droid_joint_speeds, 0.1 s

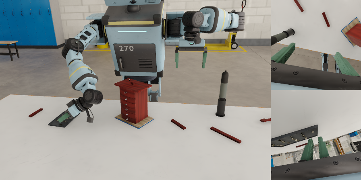R joints 107 7 -128 58 -112 95 152, 597 -275 39, 10 -81 -57, 99 3 13, 15. L joints 134 68 -97 119 -79 96 -129, 419 332 273, 0 0 -100, 1 -100 0, 110. Torso joints 424. Base. Camera 1452 287 575, -90 -20 -38, -20 98 -4

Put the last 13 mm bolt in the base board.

[-0.10, -0.03, 0.00, -0.13, 0.00, -0.03, 0.01, 0.88, 0.00, 0.01, 0.00, 0.01, 0.00, 0.00, 0.00, 0.00, 0.000, 0.000, 0.000, 0.00]
